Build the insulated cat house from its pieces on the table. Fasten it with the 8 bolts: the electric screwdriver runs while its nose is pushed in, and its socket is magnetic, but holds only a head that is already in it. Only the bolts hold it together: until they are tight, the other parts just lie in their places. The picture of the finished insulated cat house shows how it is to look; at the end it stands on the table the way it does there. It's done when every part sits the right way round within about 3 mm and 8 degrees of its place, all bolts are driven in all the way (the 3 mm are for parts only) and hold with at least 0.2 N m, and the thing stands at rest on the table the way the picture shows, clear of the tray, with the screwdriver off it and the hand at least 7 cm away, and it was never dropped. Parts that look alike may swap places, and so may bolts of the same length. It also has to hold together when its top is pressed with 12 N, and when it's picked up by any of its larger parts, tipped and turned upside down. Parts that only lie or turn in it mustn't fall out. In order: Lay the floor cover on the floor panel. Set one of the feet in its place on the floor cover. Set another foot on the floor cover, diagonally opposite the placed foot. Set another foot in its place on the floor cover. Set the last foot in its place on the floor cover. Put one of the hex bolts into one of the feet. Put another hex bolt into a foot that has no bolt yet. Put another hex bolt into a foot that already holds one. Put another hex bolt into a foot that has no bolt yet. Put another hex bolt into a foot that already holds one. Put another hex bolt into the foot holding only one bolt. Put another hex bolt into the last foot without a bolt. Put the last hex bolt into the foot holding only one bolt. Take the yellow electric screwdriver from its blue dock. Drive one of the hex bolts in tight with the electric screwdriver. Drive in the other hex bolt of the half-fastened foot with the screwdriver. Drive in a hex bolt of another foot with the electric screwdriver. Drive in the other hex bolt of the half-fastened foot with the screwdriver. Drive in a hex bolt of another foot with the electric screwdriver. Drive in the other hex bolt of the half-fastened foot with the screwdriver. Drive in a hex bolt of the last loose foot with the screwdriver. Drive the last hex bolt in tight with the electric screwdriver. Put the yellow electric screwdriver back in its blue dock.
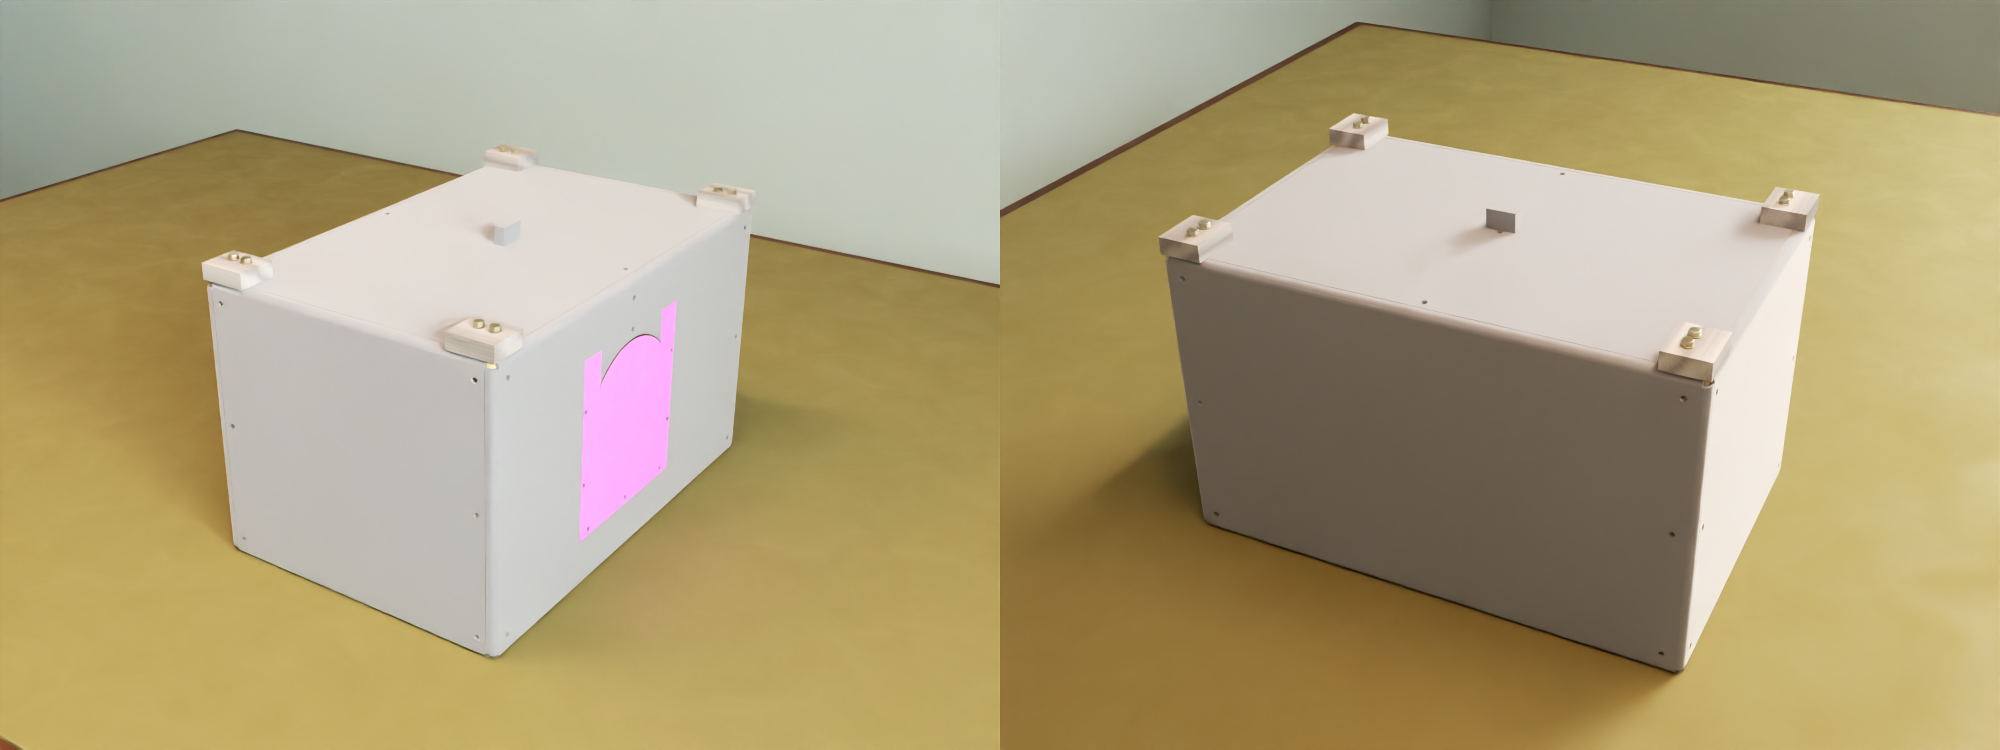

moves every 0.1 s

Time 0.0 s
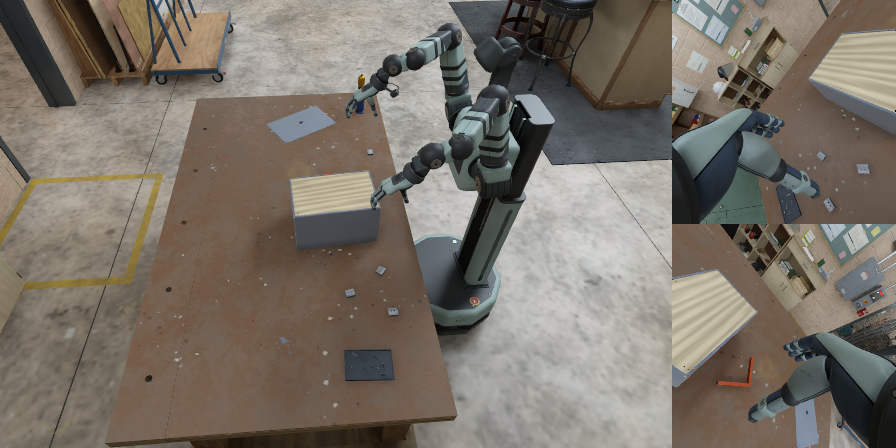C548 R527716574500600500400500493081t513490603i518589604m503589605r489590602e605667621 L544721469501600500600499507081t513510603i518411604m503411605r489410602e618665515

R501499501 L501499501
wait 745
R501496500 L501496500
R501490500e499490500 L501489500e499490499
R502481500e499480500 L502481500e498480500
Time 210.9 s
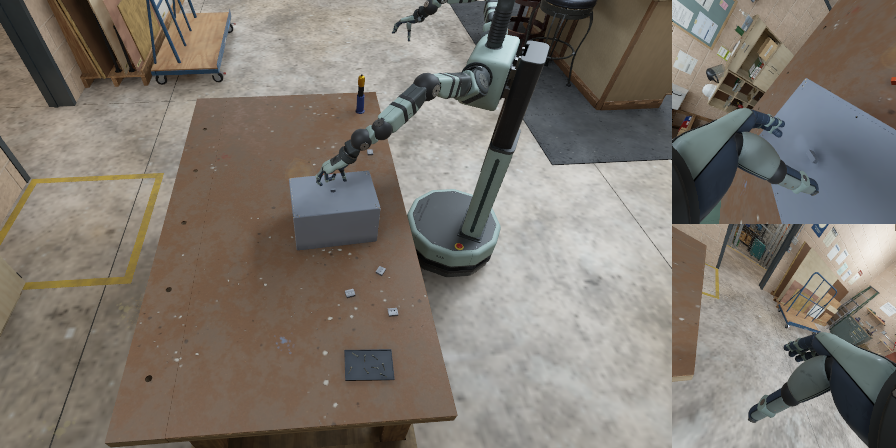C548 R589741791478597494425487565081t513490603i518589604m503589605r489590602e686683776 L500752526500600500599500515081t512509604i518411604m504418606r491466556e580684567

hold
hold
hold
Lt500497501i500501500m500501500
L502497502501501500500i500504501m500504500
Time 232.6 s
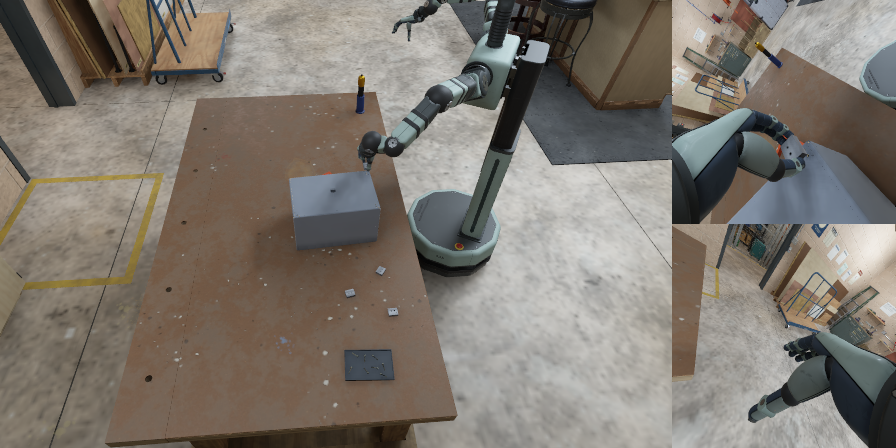C548 R589741791478597494425487565081t513490603i518589604m503589605r489590602e686682776 L533755551500600499515499401027t513481604i520442605m505441605r491464548e589689556

L502512503499499499500
L501512503499499499500
L501509502
L501507501
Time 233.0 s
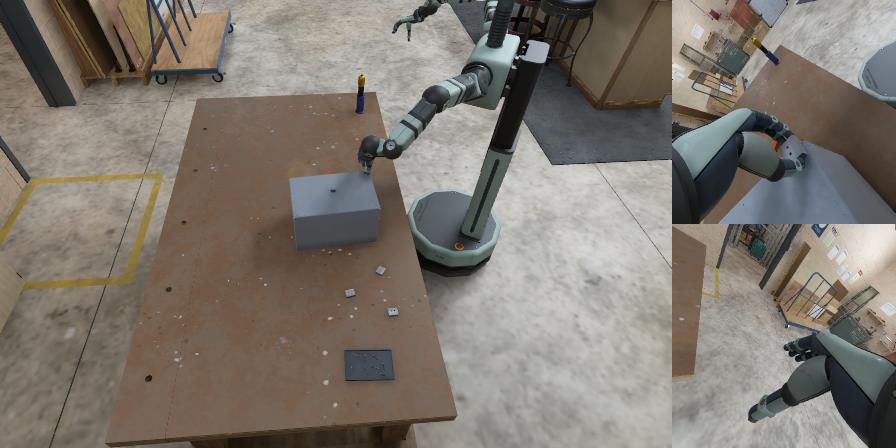C548 R589742791478597493425487565081t513490603i518589604m503589605r489590602e686682776 L533760552502600498516497401027t513481604i520442605m505441605r491464548e587690557

L501504500
L502502500
hold
hold
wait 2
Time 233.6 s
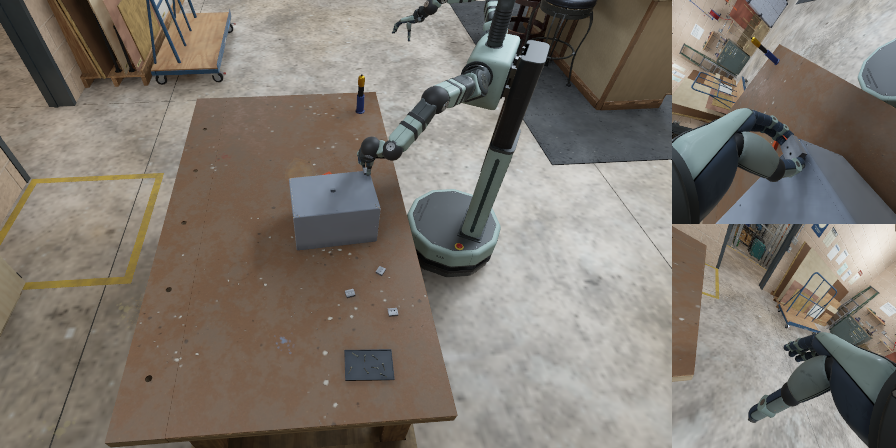C548 R589741791478597494425487565081t513490603i518589604m503589605r489590602e686682776 L533762552502600498516498401027t513481604i520442605m505441605r491464548e587690557

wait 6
L501500500t501494499
R501501500 L501501500
R501502500 L502502500
R502502500 L502501501i500504499
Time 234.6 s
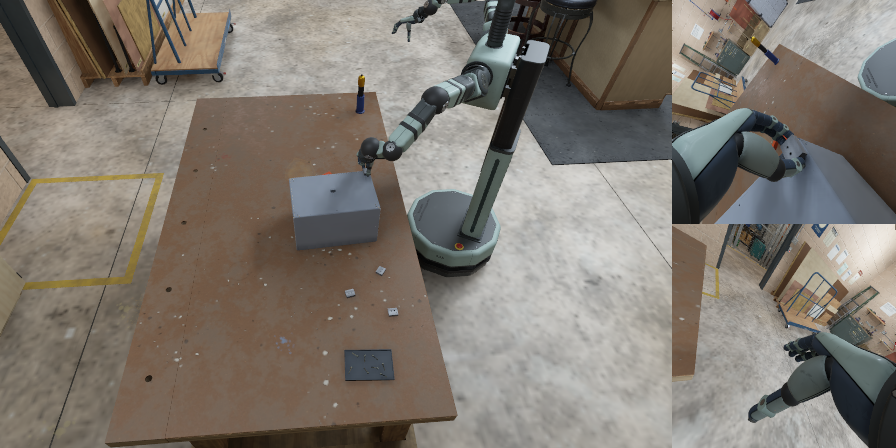C548 R588742791478597494425487565081t513490603i518589604m503589605r489590602e685682776 L533763552502600498516498401027t513481604i520442605m505442605r491464548e587691557

hold
hold
hold
hold
L501499500
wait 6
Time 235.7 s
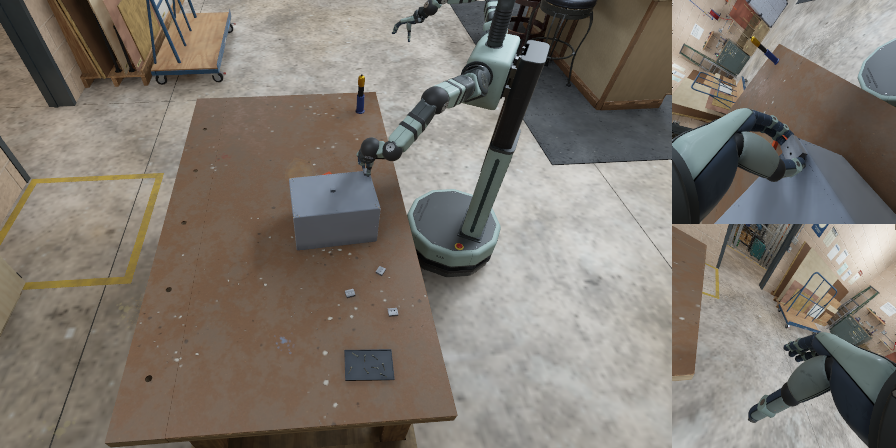C548 R589742791478597494425487565081t513490603i518589604m503589605r489590602e686682776 L533763552502600498516498401027t513482604i520442605m505442605r491464548e587691557

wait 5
Lt500497500i500502500m500501500
Lt500501500i500499500m500499500
hold
Li500499500m500499500
Lt500501500i500499500m500499500
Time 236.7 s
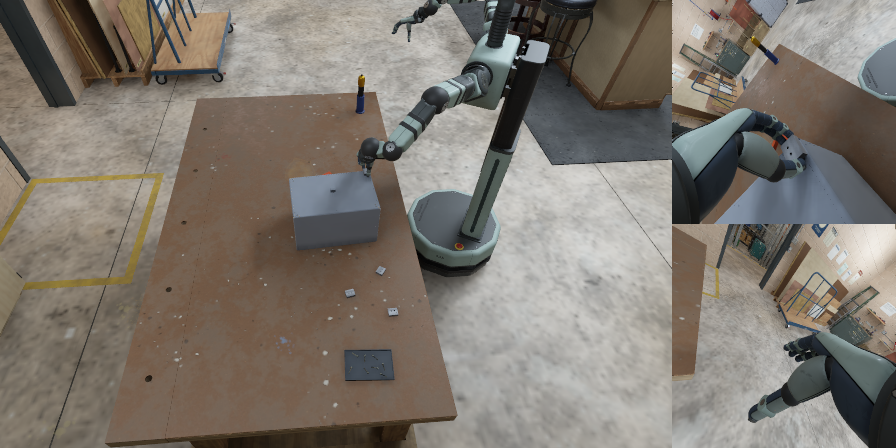C548 R589742791478597494425487565081t513490603i518589604m503589605r489590602e686682776 L533763552502600498516498401030t513483604i520441605m505440605r491464548e587691557

Lt500502500i500498500m500498500
Lt500506500i500494500m500494500r500500501
Lt500505500i500493500m500494500r500501504
Lt500503500
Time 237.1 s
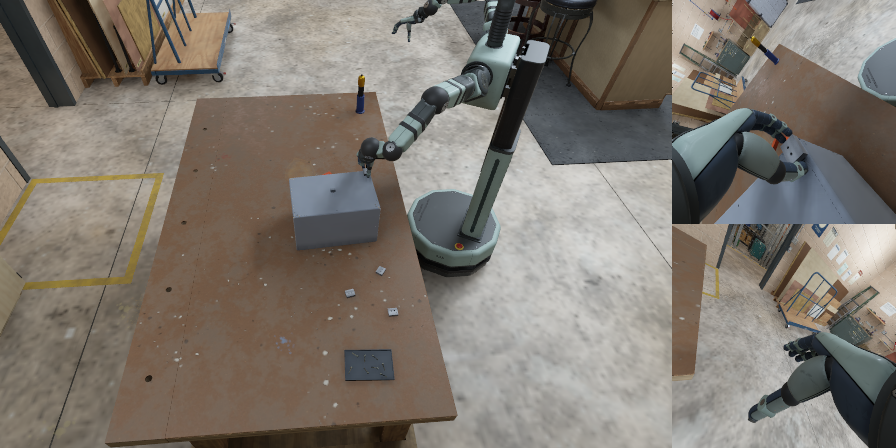C548 R589742791478597494425487565081t513490603i518589604m503589605r489590602e686682776 L533763552502600498516498401040t513488604i520435605m505435605r491465550e587691557

Lr500501504
Lr500501504
hold
hold
hold
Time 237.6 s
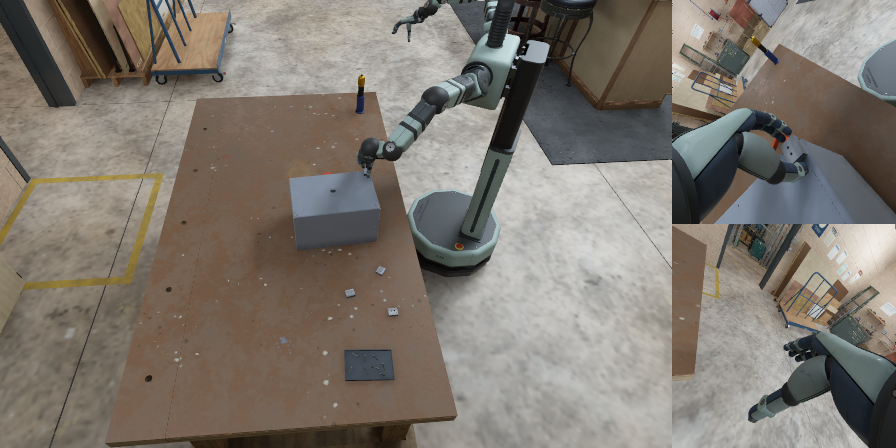C548 R589742791478597494425487565081t513490603i518589604m503589605r489590602e686682776 L533763552502600498516498401042t513488604i520433605m505434605r491466555e587691557

L502498500
L502495500
L502491501
L501486501
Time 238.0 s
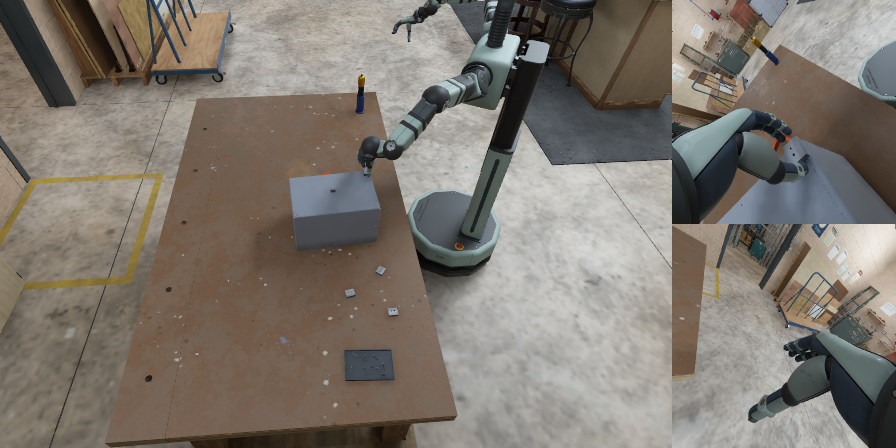C548 R589742791478597494425487565081t513490603i518589604m503589605r489590602e686682776 L534761552502600498516498401042t513488604i520433605m505434605r491466555e587690557

L501481501
L501477500
L502479500
L501485500
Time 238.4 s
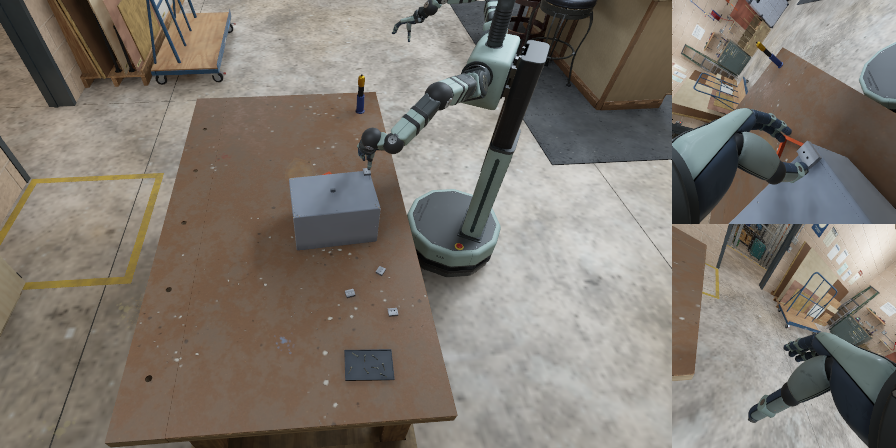C548 R589742791478597493425487565081t513490603i518589604m503589605r489590602e686682776 L533752552502600498516497401042t513488604i520433605m505434605r491466555e589687556

L501491500
hold
hold
hold
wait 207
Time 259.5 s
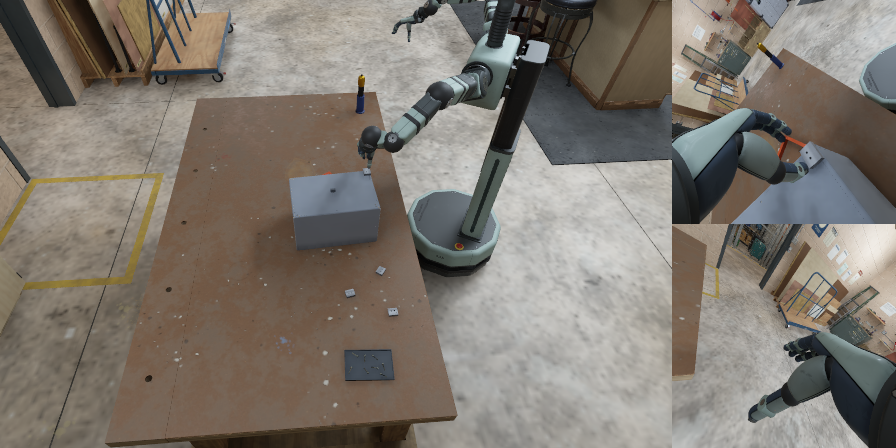C548 R589742791478597494425487565081t513490603i518589604m503589605r489590602e686682776 L533751552502600498516497401042t513488604i520433605m505434605r491466555e590686556

B500503501
B500510504
B500520509
B500531514
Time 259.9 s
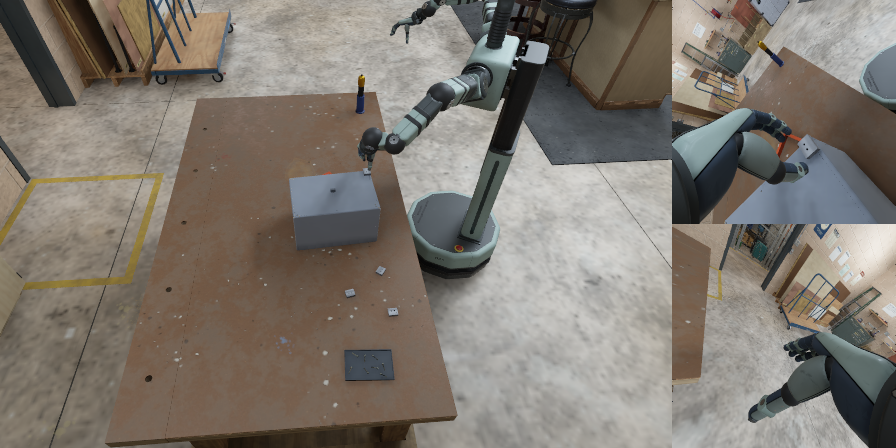C548 R585743786478597493424487564081t513490603i518589604m503589605r489590602e682682773 L533750546501600497518497402042t513488604i520433605m505434605r491466555e589686552

B500541518
B500549521
B500555524
R501499500 B500559527
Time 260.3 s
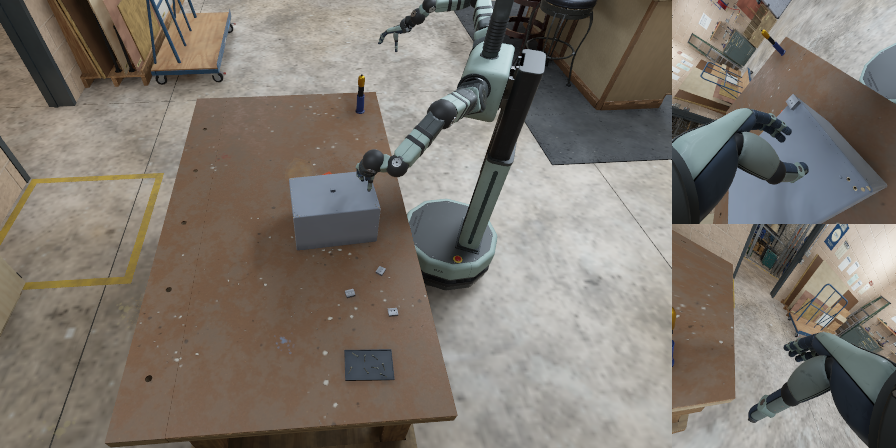C548 R567742760478597492420487559081t513490603i518589604m503589605r489590602e667682755 L531751517502600498524497403042t513488604i520433605m505434605r491466555e587686529

B499561528
B499564528
B499564528
B500561527
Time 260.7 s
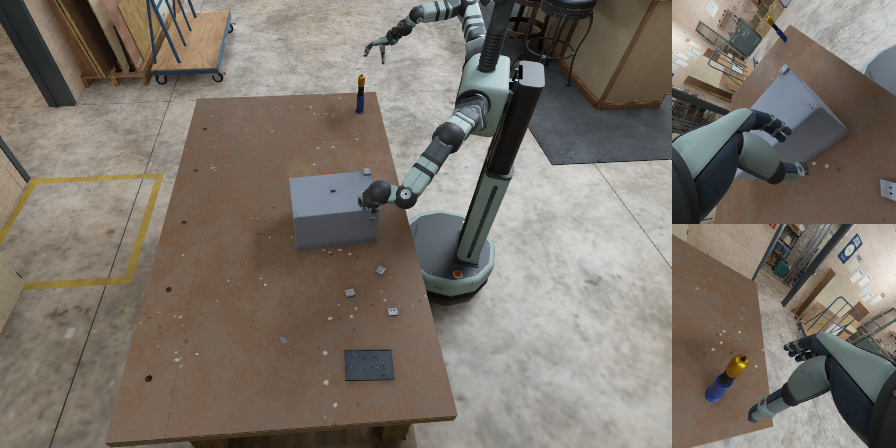C548 R548742727479597490416487552081t513490603i518589604m503589605r489590602e648682731 L532751482502600498532498405042t513488604i520433605m505434605r491466555e587686499

B500556525
B500550522
B499543519
L502497503500500500500 B500533515
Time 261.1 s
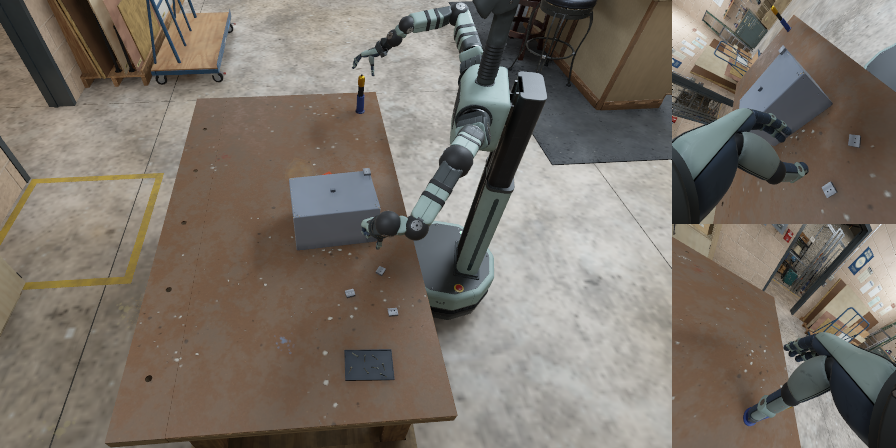C548 R535742700480597489413487547081t513490603i518589604m503589605r489590602e634682710 L534751455502600499537498407042t513488604i520433605m505434605r491466555e588686474

B500524511
L502498503 B500513506
hold
hold
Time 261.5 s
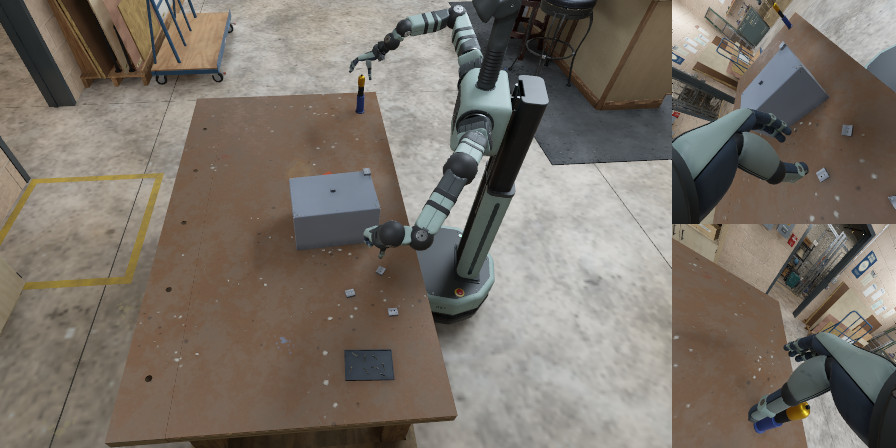C548 R532742694480597489412487546081t513490603i518589604m503589605r489590602e630682703 L535751448502600499539498408042t513488604i520433605m505434605r491466555e589686466

hold
hold
hold
L501501499
